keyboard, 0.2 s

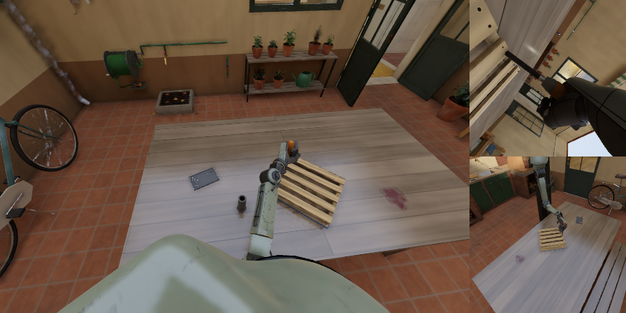R 336 650 583, 96 3 26, -26 4 96, 0, tips 44 76 123, 27 49 78, 7 49 78, -13 45 71. Base. Head 50 50. Camera 845, 0 77 64, 100 0 0

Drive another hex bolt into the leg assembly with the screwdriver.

> middle -1 -1 -1 ring 0 -1 -1
